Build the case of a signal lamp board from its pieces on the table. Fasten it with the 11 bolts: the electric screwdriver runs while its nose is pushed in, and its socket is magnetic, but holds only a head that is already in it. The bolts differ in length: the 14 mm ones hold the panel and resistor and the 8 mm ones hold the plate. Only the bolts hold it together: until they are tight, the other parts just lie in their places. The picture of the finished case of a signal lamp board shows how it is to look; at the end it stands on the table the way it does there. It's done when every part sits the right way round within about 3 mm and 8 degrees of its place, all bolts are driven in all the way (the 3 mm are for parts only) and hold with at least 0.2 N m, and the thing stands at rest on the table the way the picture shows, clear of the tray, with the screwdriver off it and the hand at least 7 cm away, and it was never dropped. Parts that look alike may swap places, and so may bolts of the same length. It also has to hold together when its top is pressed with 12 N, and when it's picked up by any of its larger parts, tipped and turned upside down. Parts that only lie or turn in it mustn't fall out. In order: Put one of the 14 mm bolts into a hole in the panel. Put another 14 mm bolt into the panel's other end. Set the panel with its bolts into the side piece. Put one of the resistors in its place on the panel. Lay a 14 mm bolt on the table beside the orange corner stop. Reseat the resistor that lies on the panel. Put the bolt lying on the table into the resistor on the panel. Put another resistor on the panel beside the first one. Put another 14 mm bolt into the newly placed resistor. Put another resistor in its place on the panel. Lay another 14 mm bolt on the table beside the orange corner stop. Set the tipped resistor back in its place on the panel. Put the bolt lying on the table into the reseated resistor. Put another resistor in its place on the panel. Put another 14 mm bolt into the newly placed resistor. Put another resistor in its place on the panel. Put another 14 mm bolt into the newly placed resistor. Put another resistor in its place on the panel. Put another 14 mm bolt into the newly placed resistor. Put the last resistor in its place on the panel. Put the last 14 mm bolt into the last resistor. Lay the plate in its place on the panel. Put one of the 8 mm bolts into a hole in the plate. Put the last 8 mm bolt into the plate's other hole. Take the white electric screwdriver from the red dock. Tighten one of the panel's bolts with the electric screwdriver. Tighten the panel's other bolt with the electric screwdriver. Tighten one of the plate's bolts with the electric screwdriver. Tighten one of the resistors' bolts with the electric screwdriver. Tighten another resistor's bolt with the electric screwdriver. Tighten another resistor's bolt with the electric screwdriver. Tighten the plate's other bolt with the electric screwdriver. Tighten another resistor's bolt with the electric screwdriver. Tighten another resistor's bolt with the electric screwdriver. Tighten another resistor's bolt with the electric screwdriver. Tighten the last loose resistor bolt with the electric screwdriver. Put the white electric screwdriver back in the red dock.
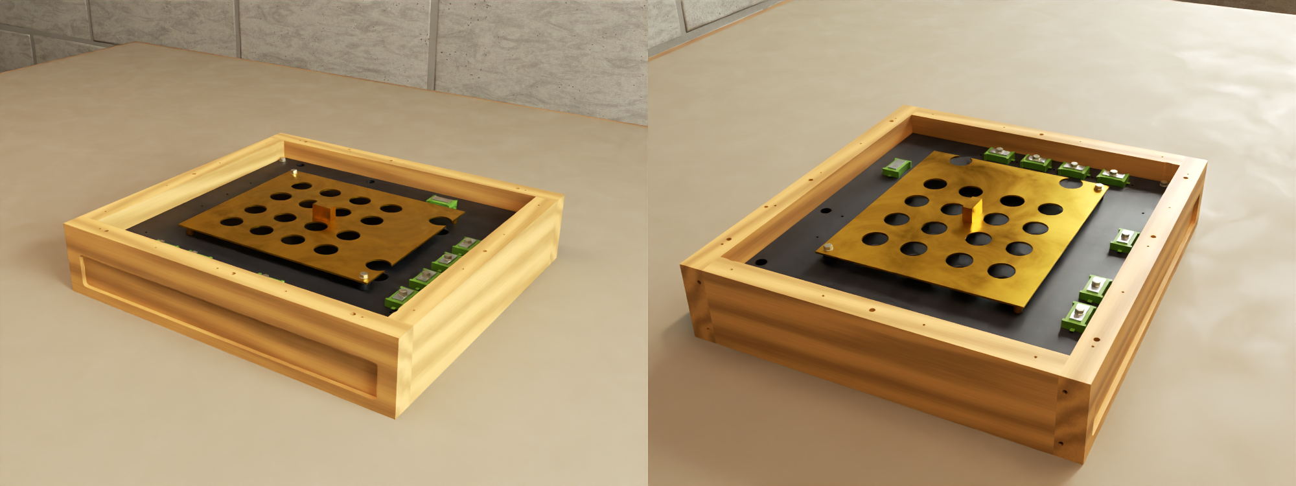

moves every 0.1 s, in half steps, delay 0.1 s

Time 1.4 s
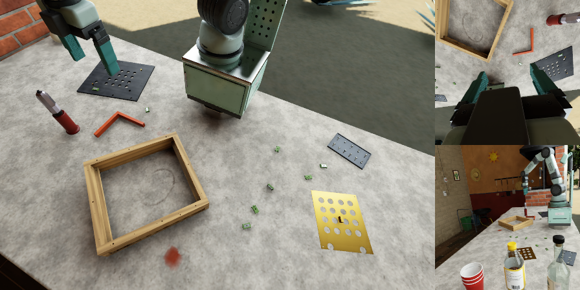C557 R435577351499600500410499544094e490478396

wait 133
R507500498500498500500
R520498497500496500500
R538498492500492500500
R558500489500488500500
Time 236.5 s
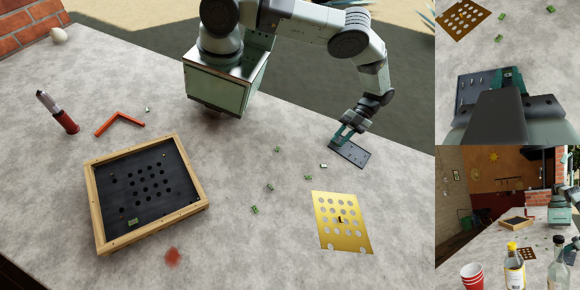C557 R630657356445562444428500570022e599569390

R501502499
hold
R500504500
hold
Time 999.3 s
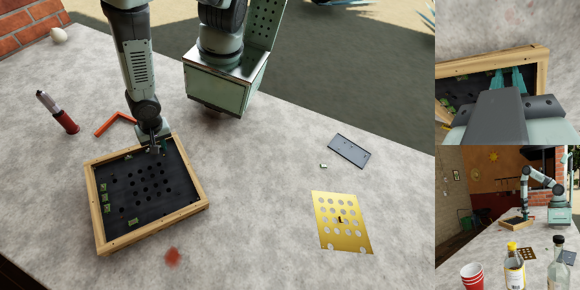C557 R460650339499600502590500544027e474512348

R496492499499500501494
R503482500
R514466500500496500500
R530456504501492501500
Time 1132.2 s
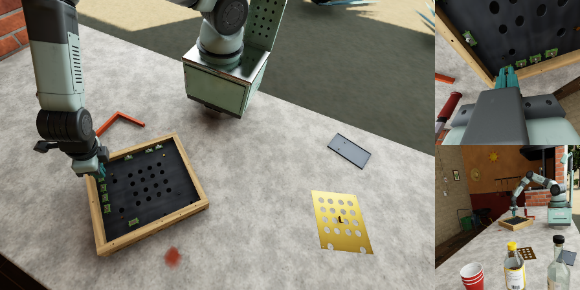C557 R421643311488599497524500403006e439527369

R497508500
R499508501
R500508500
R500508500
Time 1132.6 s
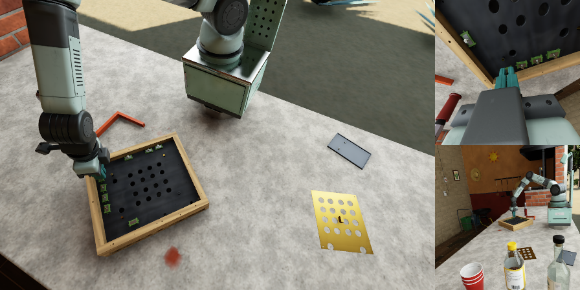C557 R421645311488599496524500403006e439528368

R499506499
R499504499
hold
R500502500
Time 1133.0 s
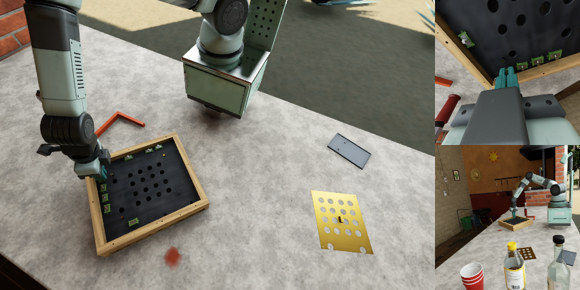C557 R421647311488599497524500403006e439529368

hold
R497502500
hold
R497500500499500501500
R499500499497500509500
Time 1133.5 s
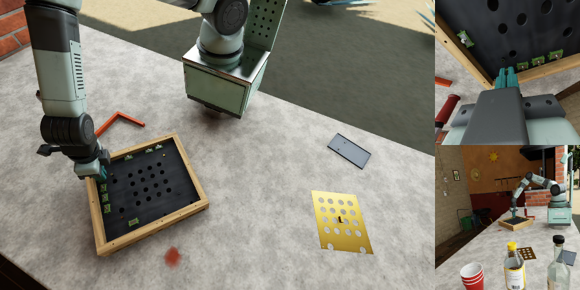C557 R420647311487599497524500403006e439530367

R500500500497500514500
R501502501497500514500
R501502501496500513500
R501500501497500511500
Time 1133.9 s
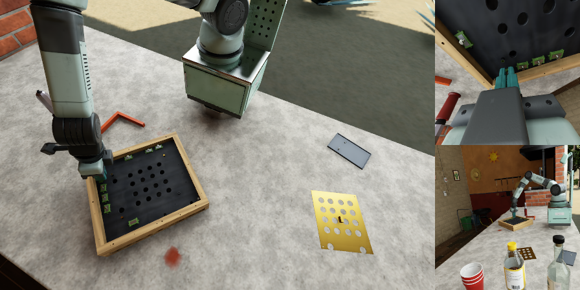C557 R420647311480598494525500403006e443526364

R501500499497500511500
R500500500497500511500
R501502501497500511500
R501502501497500511500
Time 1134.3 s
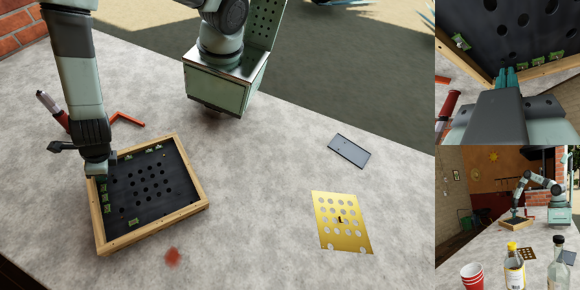C557 R421647311471595492525499403006e449523359

R500502500497500511500
R500502500497500511500
R500500500497500511500
R501500501497500511500
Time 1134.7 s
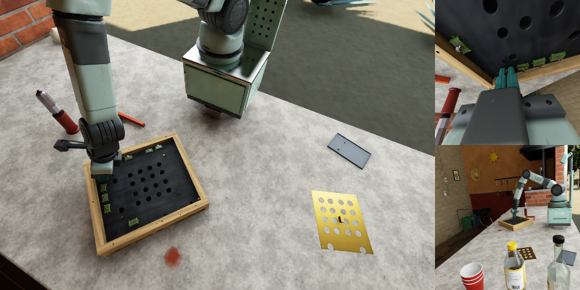C557 R421648311463593490525500403006e456522353

R501502501499500510500
hold
hold
hold
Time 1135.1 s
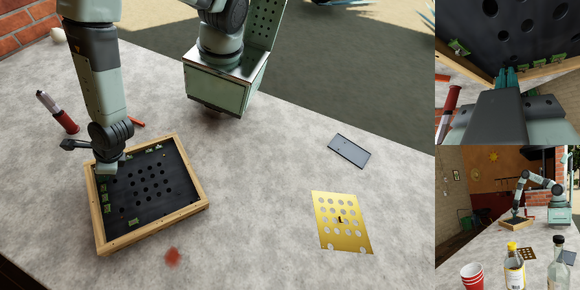C557 R421648311458590489525500403006e460522350

hold
hold
hold
hold
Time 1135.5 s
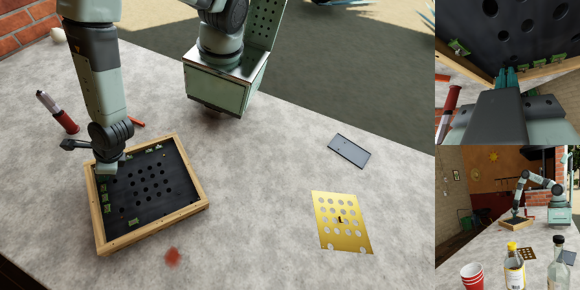C557 R421648311458590489525500403006e459522350

hold
hold
hold
hold
hold
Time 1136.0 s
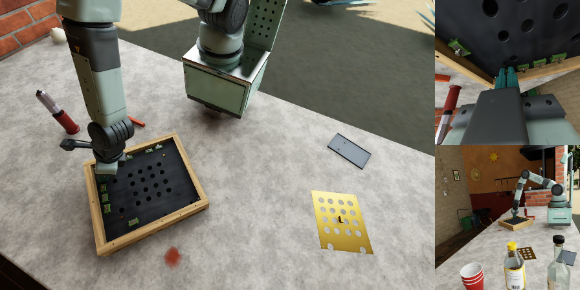C557 R421648311458590489525500403006e459522350

hold
hold
hold
hold
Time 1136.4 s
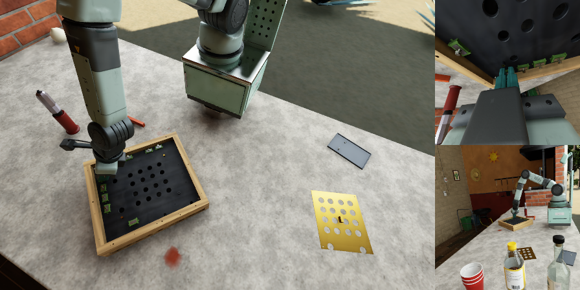C557 R421648311458590489525500403006e459522350

hold
hold
hold
hold
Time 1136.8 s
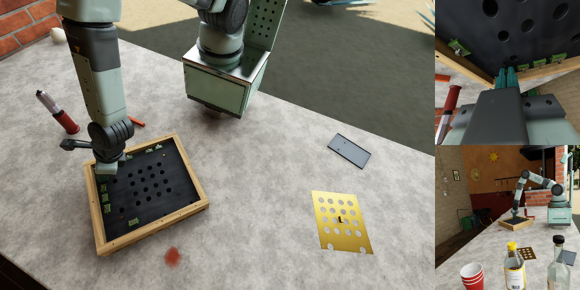C557 R421648311458590489525500403006e459522350

hold
hold
hold
hold
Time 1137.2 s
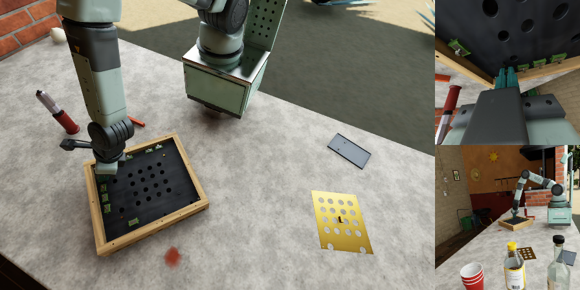C557 R421648311458590489525500403006e459522350

hold
hold
hold
hold
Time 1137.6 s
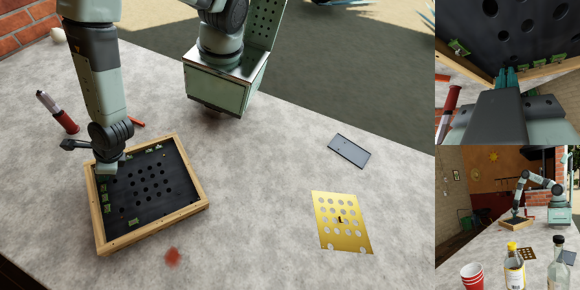C557 R421648311458590489525500403006e459522350

hold
hold
hold
hold
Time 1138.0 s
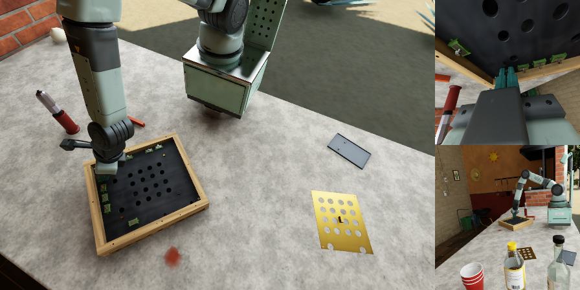C557 R421648311458590489525500403006e459522350

hold
hold
hold
hold
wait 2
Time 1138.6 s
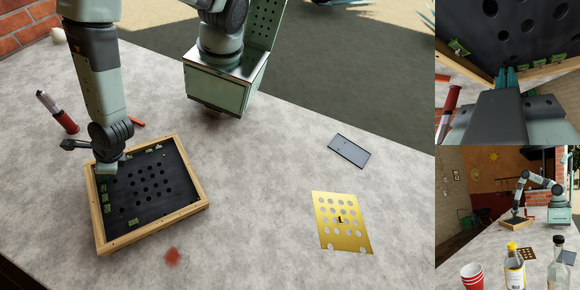C557 R421648311458590489525500403006e459522350

hold
hold
hold
hold
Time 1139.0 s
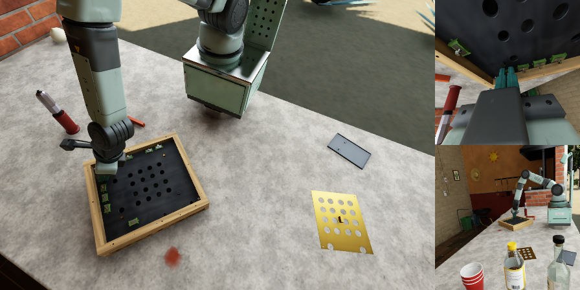C557 R421648311458590489525500403006e459522350

hold
hold
hold
hold
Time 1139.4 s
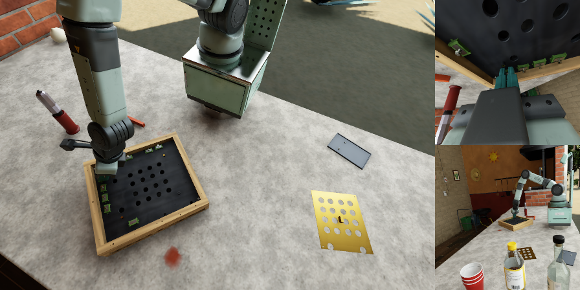C557 R421648311458590489525500403006e459522350

hold
hold
hold
hold
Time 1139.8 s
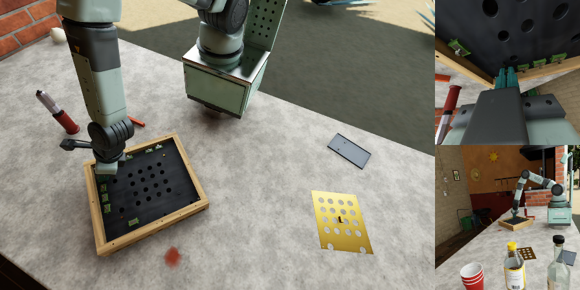C557 R421648311458590489525500403006e459522350

hold
hold
hold
hold
hold
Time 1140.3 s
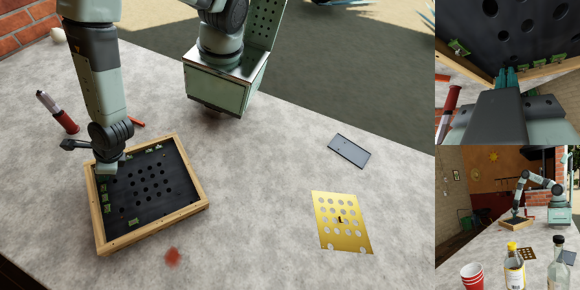C557 R421648311458590489525500403006e459522350

hold
hold
hold
hold
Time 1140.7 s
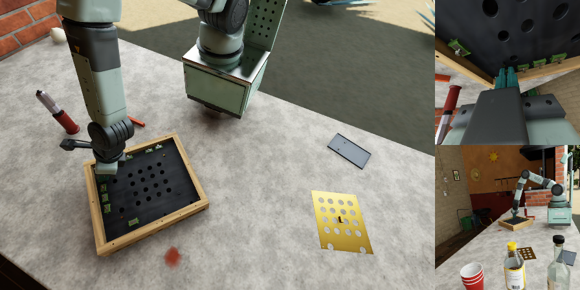C557 R421648311458590489525500403006e459522350

hold
hold
hold
hold
hold
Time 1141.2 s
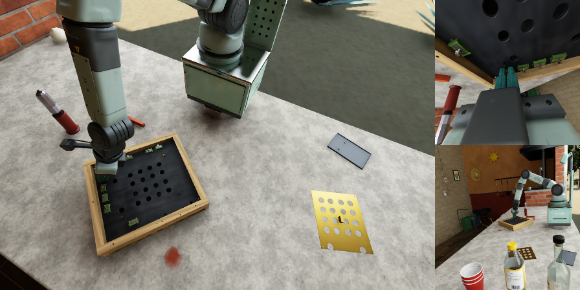C557 R421648311458590489525500403006e459522350

hold
hold
hold
hold
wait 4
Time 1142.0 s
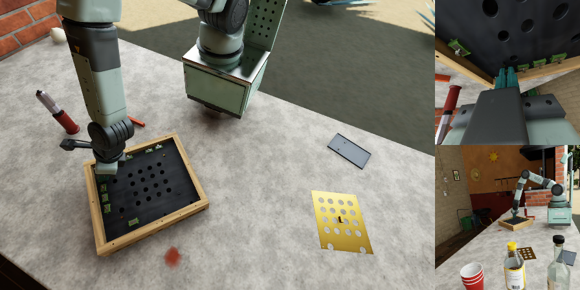C557 R421648311458590489525500403006e459522350

hold
hold
hold
hold
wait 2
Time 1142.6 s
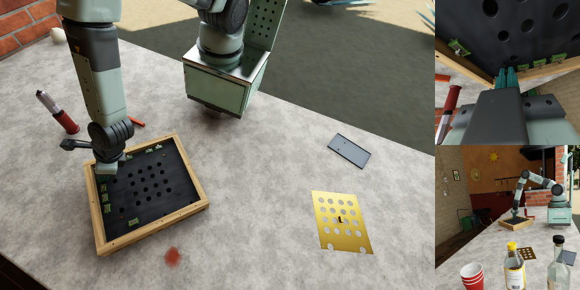C557 R421648311458590489525500403006e459522350

hold
hold
hold
hold
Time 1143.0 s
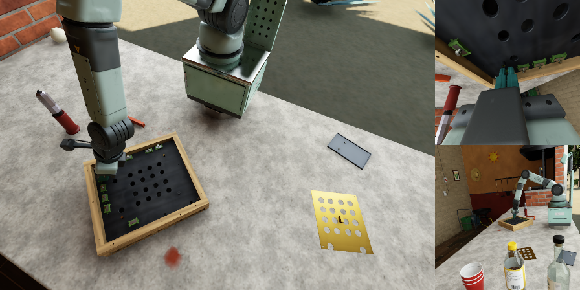C557 R421648311458590489525500403006e459522350

hold
hold
hold
hold
hold
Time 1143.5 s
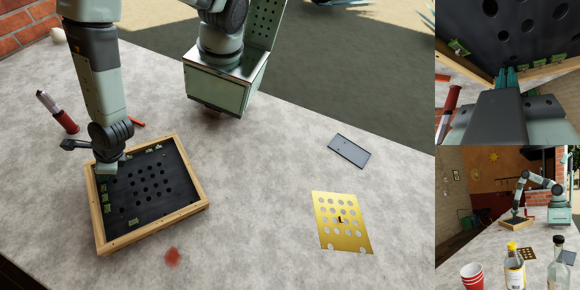C557 R421648311458590489525500403006e459522350

hold
R500502500499500501514
R500500500499500501506
R500500500500500500500
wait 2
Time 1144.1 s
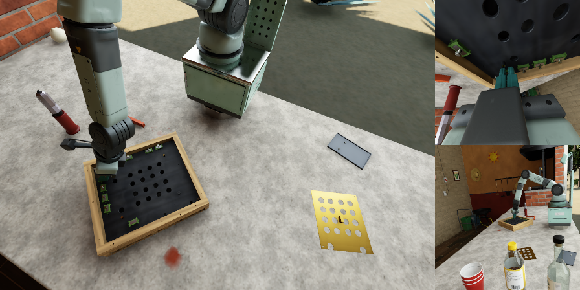C557 R421648311457590489525500403008e460522350

hold
R503498500
R504488501
R508476500
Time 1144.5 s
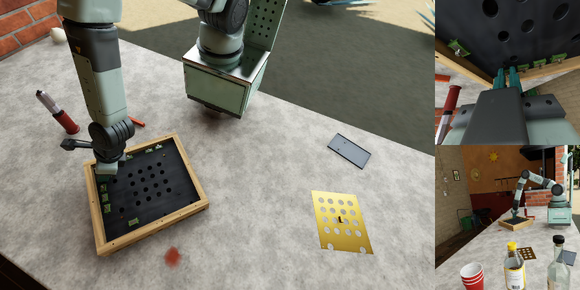C557 R421648311457590489525500403012e460522350

R520462500497502497500
R535456498496508496500
R565464493490516493500
R592474486484522488505
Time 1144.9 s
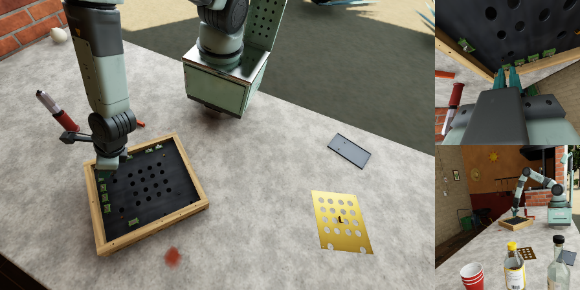C557 R426641311458590488522498403012e463515352

R603484483483524486500
R609490483484526485504
R613492484484528485500
R607494487487528485500
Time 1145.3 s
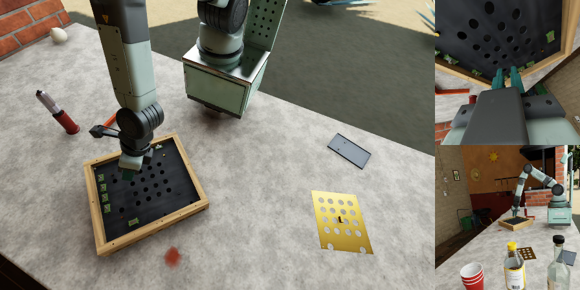C557 R448636308465592484504484401017e472509352

R611496483487528482500
R609498483488528483503
R609498483490528485500
R607498484491528483500
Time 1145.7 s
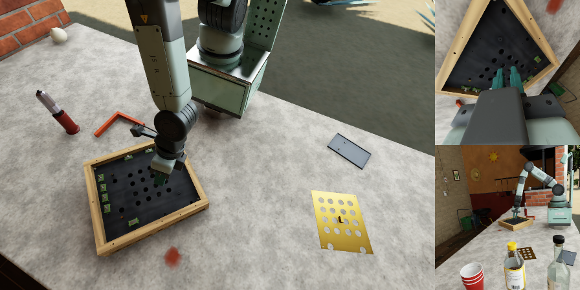C557 R472635304472594481480475405019e481507349

R609500483493528482500e529504484
R604500484494528483500
R609500485495530485500
R607502487495530485503
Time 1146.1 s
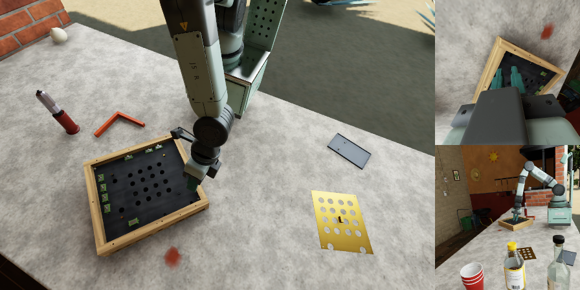C557 R496635300480596481457474414019e489507346

R610502484495528485500
R604504484497528486504e536518477
R606504485500530486500
R606506485501530487500
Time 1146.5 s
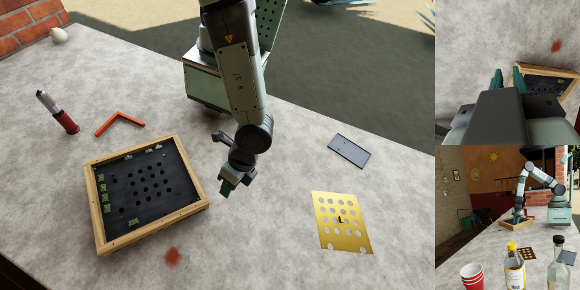C557 R520635297487597482436477427024e498510341

R607506484501528487500
R610506484501530487500
R609508485503530489500
R606510485503530489505
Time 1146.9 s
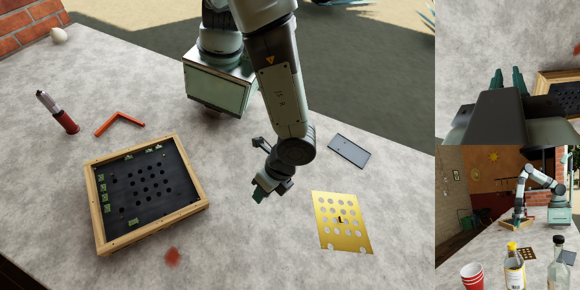C557 R544637293492599485418485444024e509516336

R609512483504530490500e552544478
R606514483506530491500
R607514484504532493497
R604514487504530493500
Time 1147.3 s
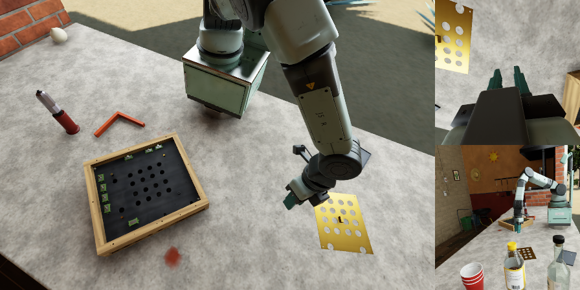C557 R568639290497599490407493464029e521526331

R607518487506530494500
R606524485506530494500e568570493
R602528487504530496500
R597534488506530497500
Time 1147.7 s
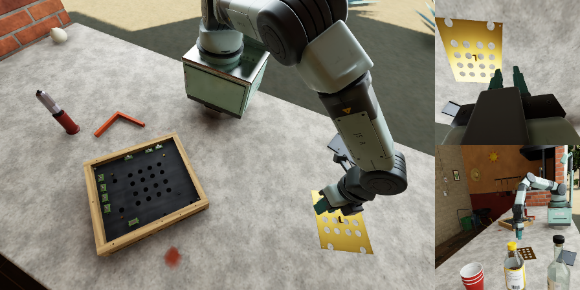C557 R591643287499600495401498487026e536539329

R585538490506524497500
R565540490504518499500
R541532492501512499500
R521524495
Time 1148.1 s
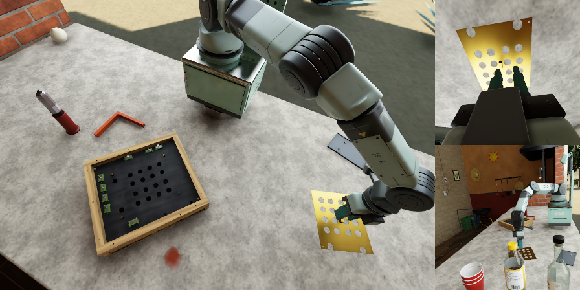C557 R609651284500600500400500506026e552557331

R508514497499502499500
R503508500
R501502499
hold
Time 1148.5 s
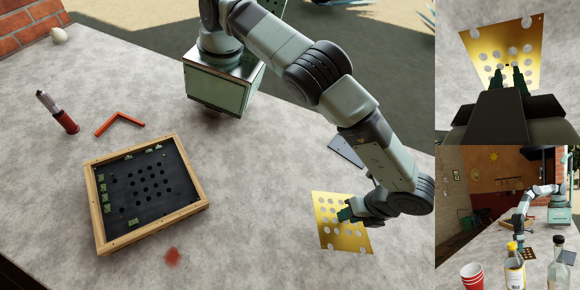C557 R612655284500600500400500509026e555563333

hold
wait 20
R500500500500500500503
R500504500
R500508500500500500495
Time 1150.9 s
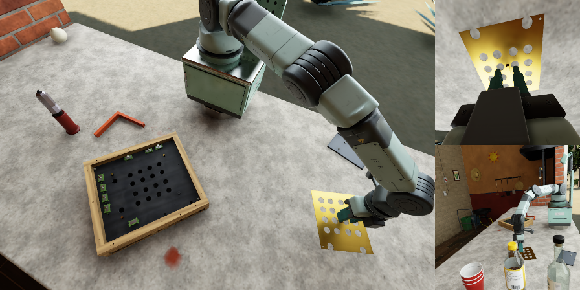C557 R612655284501600500400501508026e555563333

R500510500
R500510500500500500495
R499512501
R499512501
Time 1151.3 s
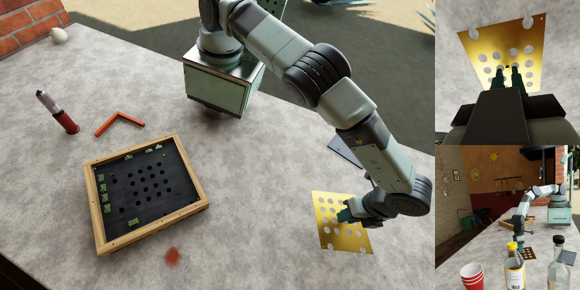C557 R612657284501600500400501508020e555564333

R500510500
R500510500
R500508500
R500506500
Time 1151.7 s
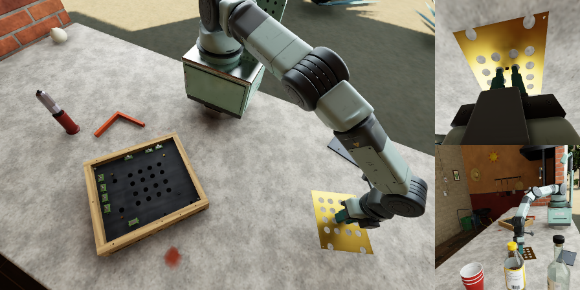C557 R612659284501600500400501509020e556566333

R500506500
R500506500
R500504500
R500506500
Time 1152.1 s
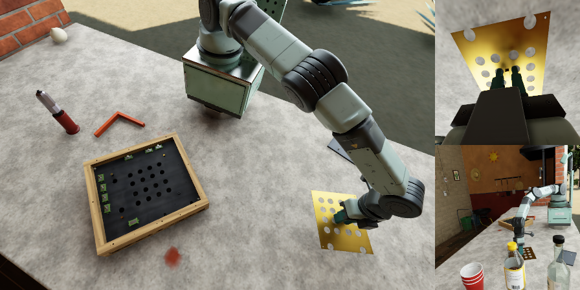C557 R612661284501600500400501509020e556567333

R500506500
R500500500
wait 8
R500500500500502500480
R500498500
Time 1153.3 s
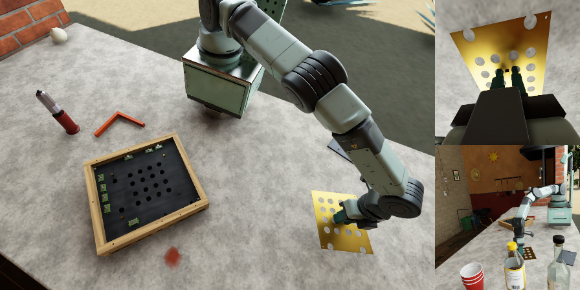C557 R612661284500600500400501508020e556568333

hold
hold
hold
hold
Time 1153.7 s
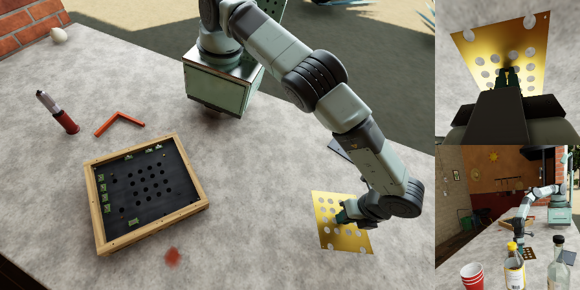C557 R612661284500600500400500509007e556567333

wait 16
R500500500500500500500
hold
hold
hold
R500492500
R500480500
R494458500
R486440503500502500500
